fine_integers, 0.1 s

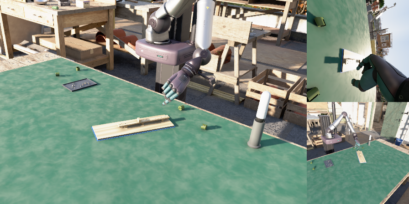R 390 308 74, 22 -55 -81, 93 36 1, 18, tips 15 23 124, 15 71 125, 6 43 74, -10 40 65, -21 39 59. Base. Camera 1290 919 604, -71 -54 -44, -62 78 5
38973,30769,7404,14612,21239,-4628,1832,1519,2342,12427,1522,7055,12509,640,4292,7352,-966,4045,6506,-2140,3920,5895,0,0,0

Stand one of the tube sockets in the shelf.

36404,31243,7379,11818,22260,-3991,1996,1493,2224,12413,1493,7166,12507,639,4348,7462,-966,4046,6591,-2098,3928,5881,-5,13,1
